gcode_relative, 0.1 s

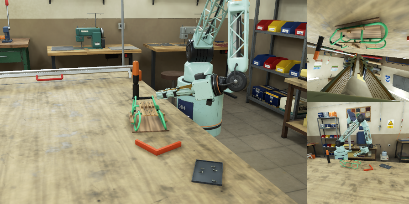R 555 239 155, 44 -85 -28, 88 47 -4, 11. Base. Camera 1497 1235 547, -64 -71 -30, -75 66 1

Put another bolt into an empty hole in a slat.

G91 G1 X10.1 Y20.7 Z4.6 A2.7 B1.6 C1.0 S11.0
